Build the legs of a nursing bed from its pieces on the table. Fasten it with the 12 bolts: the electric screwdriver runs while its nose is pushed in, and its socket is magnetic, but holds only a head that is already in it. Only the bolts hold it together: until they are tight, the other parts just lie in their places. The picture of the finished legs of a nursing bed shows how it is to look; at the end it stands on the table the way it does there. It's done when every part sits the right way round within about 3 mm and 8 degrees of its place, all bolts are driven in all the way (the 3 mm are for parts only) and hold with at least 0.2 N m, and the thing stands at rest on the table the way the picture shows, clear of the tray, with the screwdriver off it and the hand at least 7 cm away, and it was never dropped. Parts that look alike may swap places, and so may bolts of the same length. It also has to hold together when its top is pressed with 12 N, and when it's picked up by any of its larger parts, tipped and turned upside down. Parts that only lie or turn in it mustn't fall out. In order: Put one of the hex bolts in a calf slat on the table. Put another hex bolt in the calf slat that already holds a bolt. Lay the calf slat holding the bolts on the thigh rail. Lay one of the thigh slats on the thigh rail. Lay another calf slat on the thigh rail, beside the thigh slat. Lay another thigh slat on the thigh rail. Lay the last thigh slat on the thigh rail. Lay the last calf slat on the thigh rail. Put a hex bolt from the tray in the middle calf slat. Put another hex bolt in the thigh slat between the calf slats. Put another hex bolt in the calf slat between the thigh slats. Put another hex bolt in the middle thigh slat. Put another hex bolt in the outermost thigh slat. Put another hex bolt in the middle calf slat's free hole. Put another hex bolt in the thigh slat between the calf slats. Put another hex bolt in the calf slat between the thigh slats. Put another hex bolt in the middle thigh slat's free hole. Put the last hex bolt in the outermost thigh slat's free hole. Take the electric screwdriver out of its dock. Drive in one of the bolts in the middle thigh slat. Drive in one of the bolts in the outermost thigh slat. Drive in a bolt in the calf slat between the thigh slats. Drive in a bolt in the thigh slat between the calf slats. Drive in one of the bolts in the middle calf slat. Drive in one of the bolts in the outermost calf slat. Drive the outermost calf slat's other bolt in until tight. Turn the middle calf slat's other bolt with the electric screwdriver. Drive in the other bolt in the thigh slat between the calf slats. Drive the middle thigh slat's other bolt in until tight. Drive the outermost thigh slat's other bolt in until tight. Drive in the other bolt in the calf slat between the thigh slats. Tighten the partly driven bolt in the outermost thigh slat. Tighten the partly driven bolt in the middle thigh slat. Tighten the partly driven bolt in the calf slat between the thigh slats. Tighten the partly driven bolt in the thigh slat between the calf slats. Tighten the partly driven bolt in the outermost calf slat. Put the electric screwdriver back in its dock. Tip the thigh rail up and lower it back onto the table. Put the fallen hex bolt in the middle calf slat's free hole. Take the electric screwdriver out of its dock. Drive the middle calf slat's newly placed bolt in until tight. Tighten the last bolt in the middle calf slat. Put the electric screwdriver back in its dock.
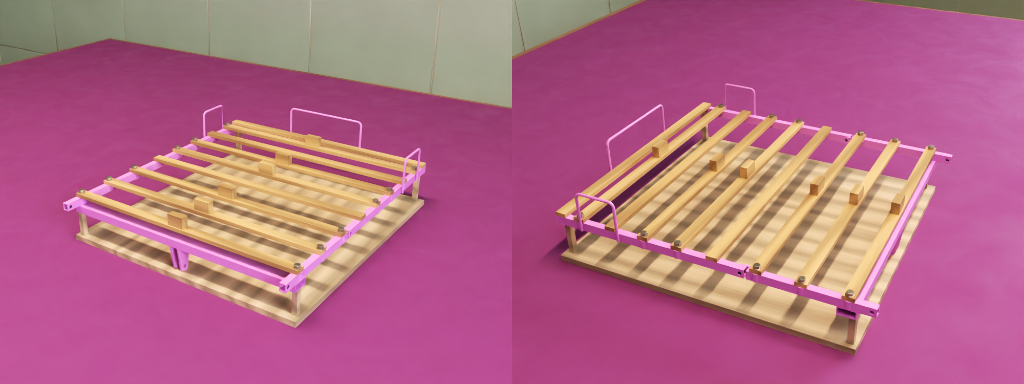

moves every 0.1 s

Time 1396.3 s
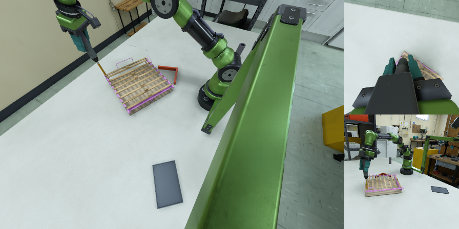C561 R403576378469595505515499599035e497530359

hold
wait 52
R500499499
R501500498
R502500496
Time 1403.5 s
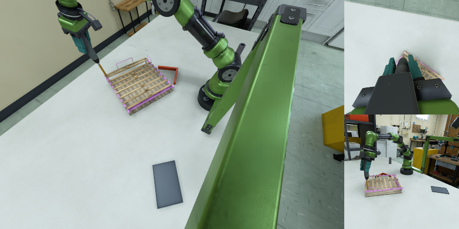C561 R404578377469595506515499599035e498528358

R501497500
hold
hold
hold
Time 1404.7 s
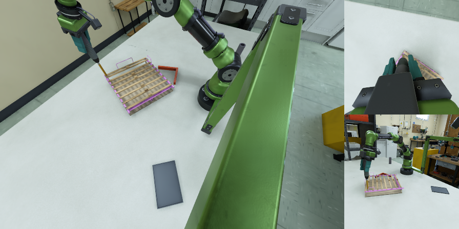C561 R404577377469595506515499599035e498529358

R497497500500492500500
R497498501500491500500
hold
hold
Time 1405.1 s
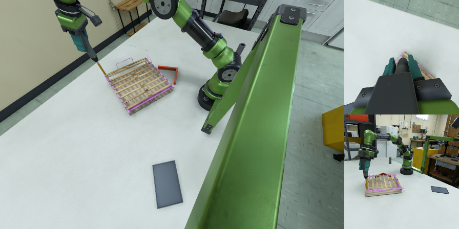C561 R403576377469595502503499600035e496531360

hold
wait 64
R500499500500501500500
R499499501500504500500
R499499502500506500500
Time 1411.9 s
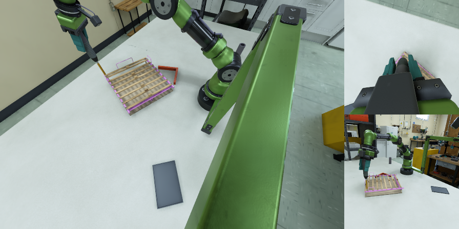C561 R403576378469595503506499600035e496531360

R500499501500507500500
R501499501500506500500
hold
R500499501
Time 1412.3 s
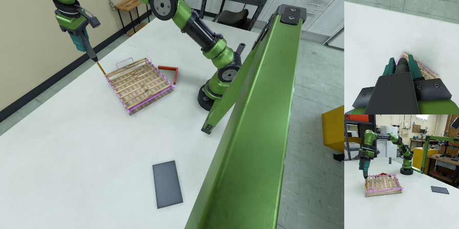C561 R403576378469595505514499599035e496531359

hold
hold
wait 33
R501499500500499500500
R501500498500496500500
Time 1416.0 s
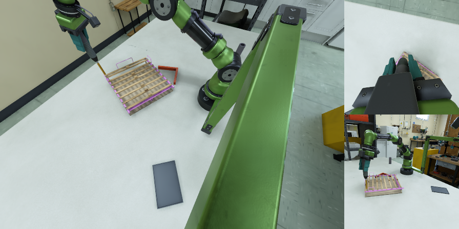C561 R403576378469595505513499599035e496531359

R501500497500493500500
R502501495500491500500
R502502494500491500500
R501502496500494500500
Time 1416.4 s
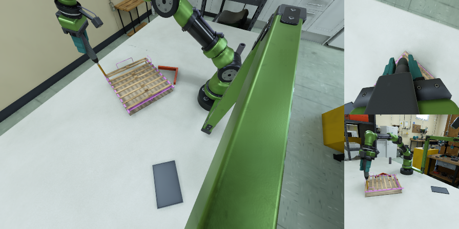C561 R403577376468595501500499600035e497529360

R501501499
R501501500
R501501500
R500501500
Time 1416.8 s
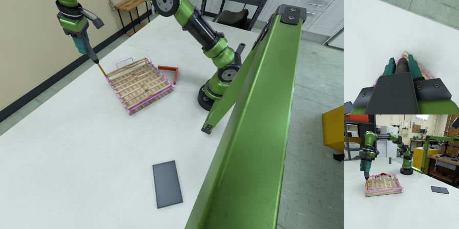C561 R404578376468595501499499600035e498529360

hold
R500500500
hold
R500499499
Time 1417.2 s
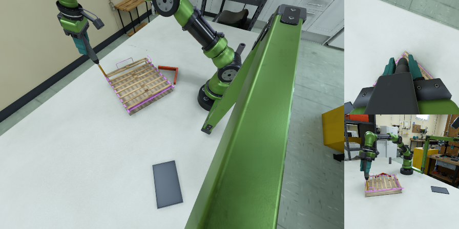C561 R403578376468595501499499600035e498529360

R499499498
R498499498
hold
R501499498
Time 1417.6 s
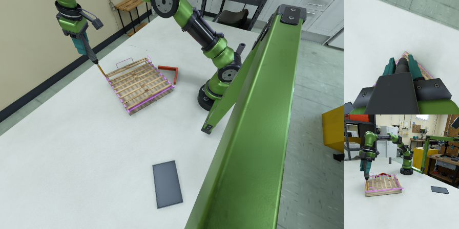C561 R403578375468595501499499600035e497530360

R503500498
R502500499
R501500500
hold
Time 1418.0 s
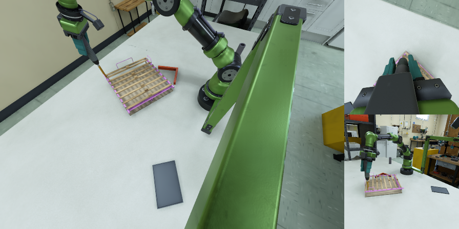C561 R404579375468595501499499600035e498528359

hold
hold
hold
hold
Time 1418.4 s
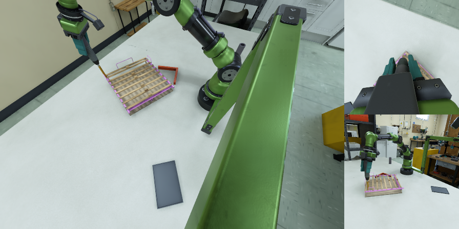C561 R404579375468595501499499600035e498528360

hold
hold
hold
hold
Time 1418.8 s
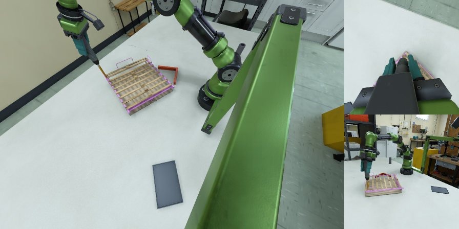C561 R404579375468595501499499600035e498528359

hold
hold
hold
hold
hold
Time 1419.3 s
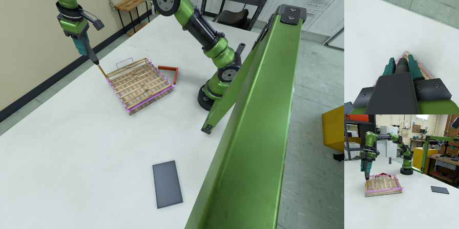C561 R404579375468595501499499600035e498528359

hold
hold
hold
hold
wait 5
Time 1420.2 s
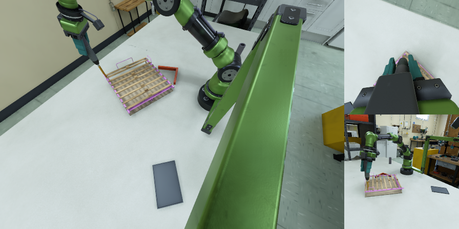C561 R404579375468595501499499600035e498528359

R500500500
R500501500
hold
R501502499
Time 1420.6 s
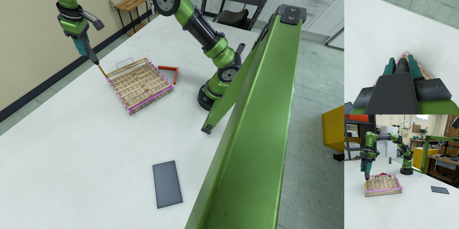C561 R404579375468595501499499600035e498528359

R501504499
R500505499
hold
R500505500
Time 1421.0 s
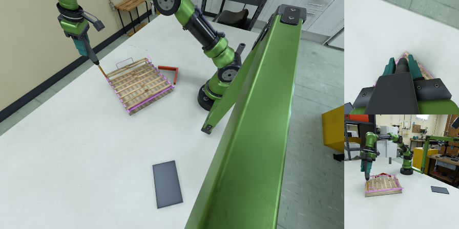C561 R404579375468595501499498600035e498528359

hold
hold
hold
R500505500
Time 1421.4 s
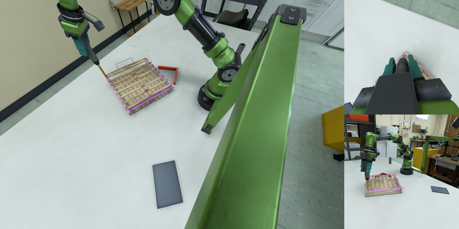C561 R404579375468595501499498600035e498528359

hold
hold
hold
hold
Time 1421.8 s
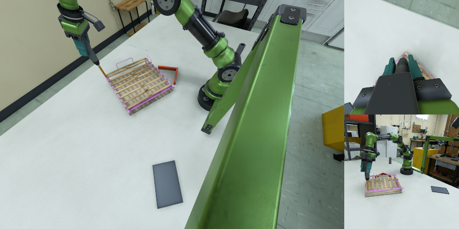C561 R404579375468595501499498600035e498528359

hold
hold
hold
R500505500
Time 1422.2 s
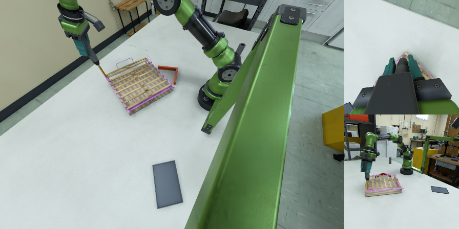C561 R404579375468595501499498600035e498528359

hold
hold
hold
R500505500
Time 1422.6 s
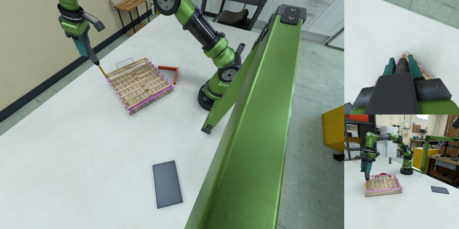C561 R404580375468595501499499600035e498528359

hold
hold
hold
hold
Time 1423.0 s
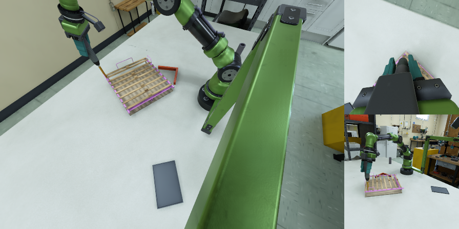C561 R404580375468595501499499600035e498528359

R500505500
hold
hold
hold
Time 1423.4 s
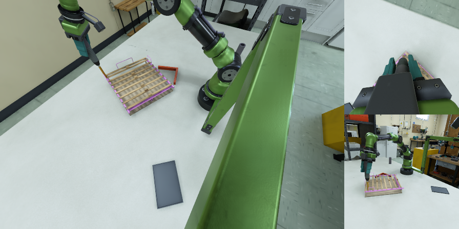C561 R404580375468595501499499600035e498528360

hold
hold
hold
hold
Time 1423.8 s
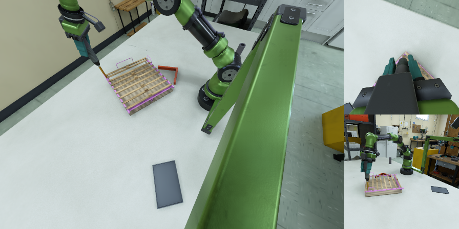C561 R404580375468595501499499600035e498528360

R500505501
hold
hold
R500505500
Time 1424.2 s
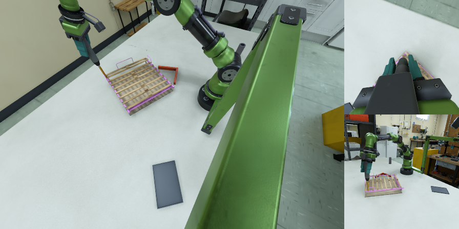C561 R404580375468595501499499600035e498528360

hold
hold
hold
hold
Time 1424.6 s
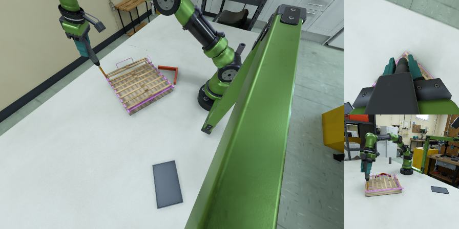C561 R404580375468595501498499600035e498528360

hold
hold
hold
hold
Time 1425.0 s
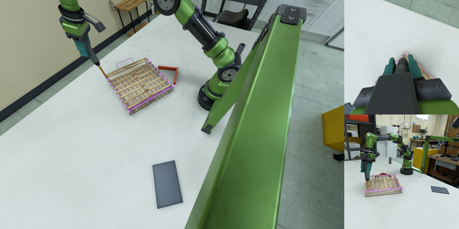C561 R404580375468595501499499600035e498528360

hold
hold
hold
R500503500500498500500
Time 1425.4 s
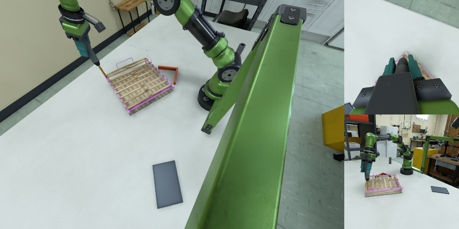C561 R404580375468595501499499600035e498528360

R500500500500496500500
R500498500500495500500
R500498500
R500496500
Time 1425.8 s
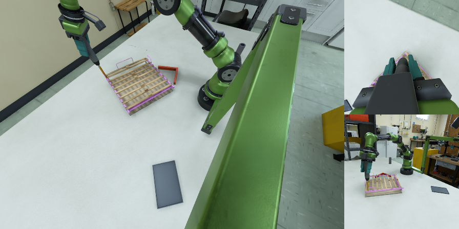C561 R404580375468595499494499600035e498528360

R500494500
R498491501
R495492503
R495495504
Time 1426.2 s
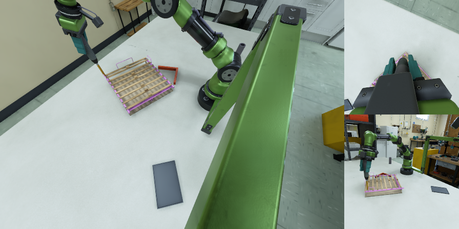C561 R402577376468595499494499600035e497530361

R497498502
hold
R500499500
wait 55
R500498500
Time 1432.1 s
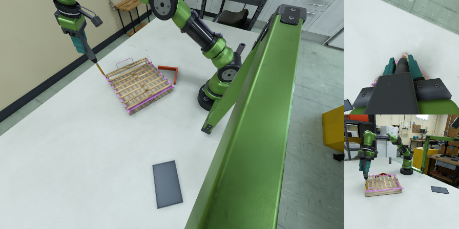C561 R402577376468595499494499600035e496531361

R501494499
R502487498500499499500
R505476494
R509470489500498500500
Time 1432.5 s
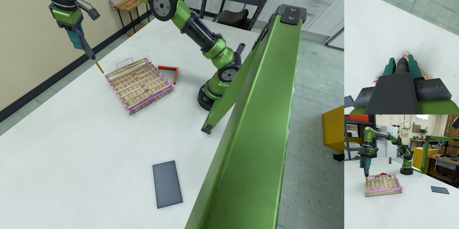C561 R403572375469595499493499600035e496532360

R514472482500496501500
R518482479500494500500
R517502478500495499500
R515519482500496499500
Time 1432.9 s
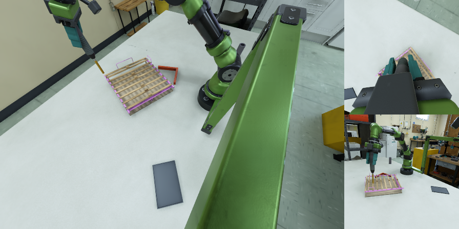C561 R410567366469595497486499599035e503522357

R511527486499497500500
R507525491499498500500
R504518496
R502509499
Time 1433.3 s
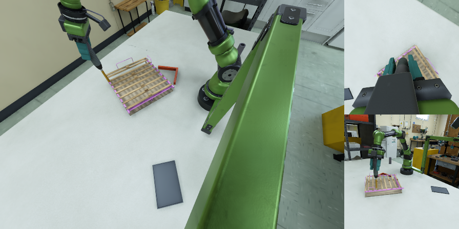C561 R413576363469595495483499599035e508518356

hold
R500500500
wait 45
R500499500500498500500
R502499498500493500500
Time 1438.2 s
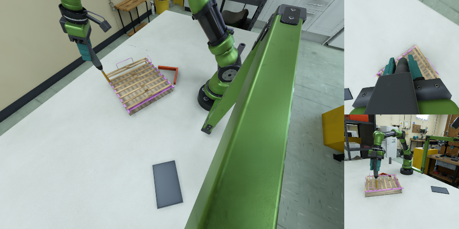C561 R413576363469595495482499598035e508518356

R503500495500488500500
R504500493500483500500
R504501494501482500500
R503502496500488500500
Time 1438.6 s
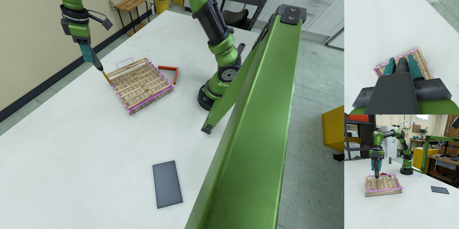C561 R414577360471595489461499592035e508518358

R501502498500495500500
hold
R500501500
R501501500500500500500
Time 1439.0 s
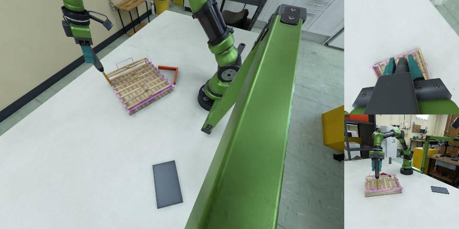C561 R414578360471595487457499590035e508518358

R501501500
hold
hold
R499499501
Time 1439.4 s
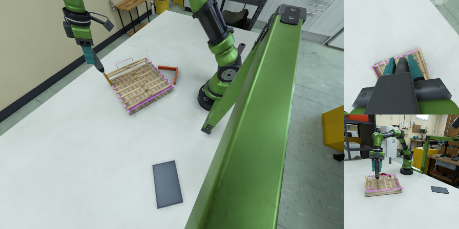C561 R415578360471595487457499590035e508518359

hold
R499499501
R499499501
hold
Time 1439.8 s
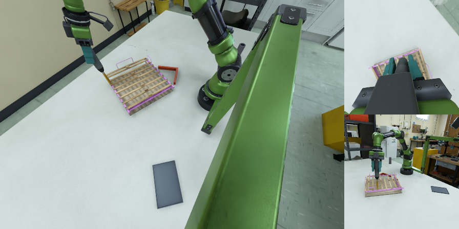C561 R414578360471595487457499590035e508518359

R501499500
R501500500
hold
hold
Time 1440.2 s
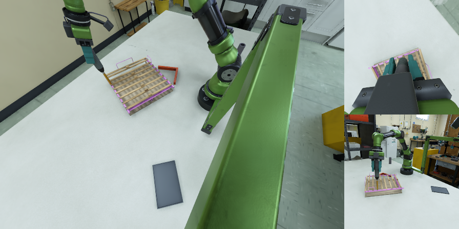C561 R414578360471595487457499590035e508518359

hold
hold
hold
hold
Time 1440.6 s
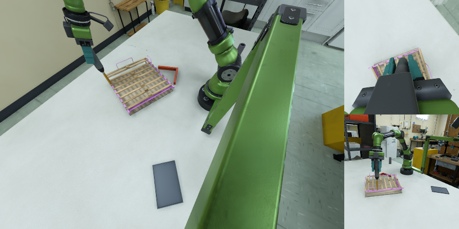C561 R414578360471595487457499590035e508518359

hold
hold
hold
hold
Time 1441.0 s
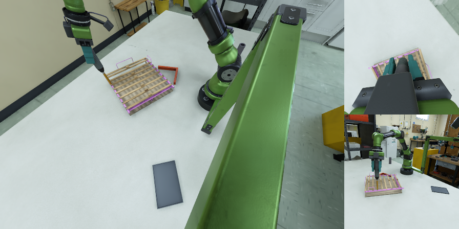C561 R414578360471595487457499590035e508518359

hold
hold
hold
hold
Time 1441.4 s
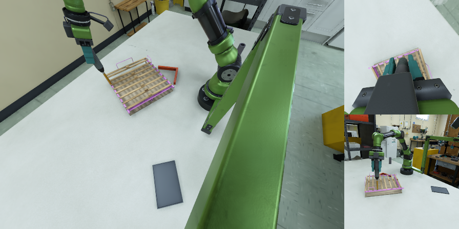C561 R414578360471595487457499590035e508518359

hold
hold
hold
hold
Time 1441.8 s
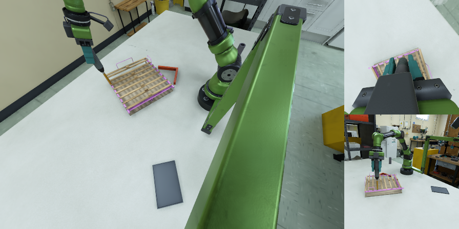C561 R414578360471595487457499590035e508518359

hold
hold
hold
hold
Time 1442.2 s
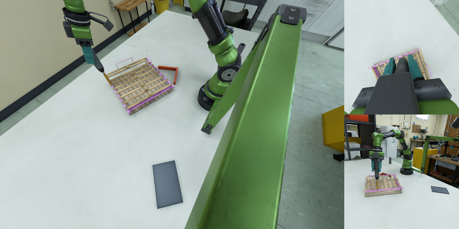C561 R414578360471595487457499590035e508518359

hold
hold
hold
R500500500
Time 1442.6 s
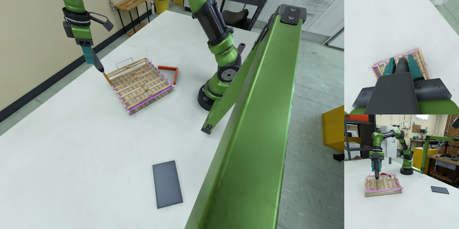C561 R414578360471595487457499590035e508518359

R500501500
R500503500
R500504500
R500505499
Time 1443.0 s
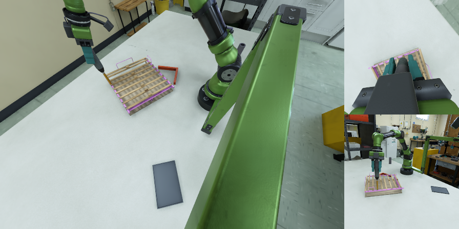C561 R414579360471595487457499590035e508518359

R500506499
hold
R501505499
R501505499
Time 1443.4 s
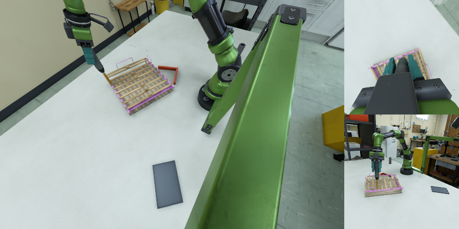C561 R414579360471595488457498590035e508518358

hold
hold
R500505499
hold
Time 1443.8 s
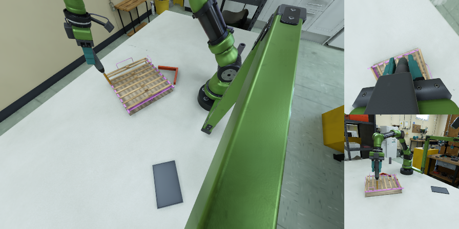C561 R414579360471595488457498590035e508518358

hold
hold
R501506499
hold
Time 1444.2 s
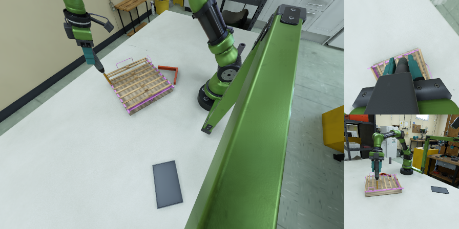C561 R414579360471595488457498590035e508518358

hold
hold
hold
hold
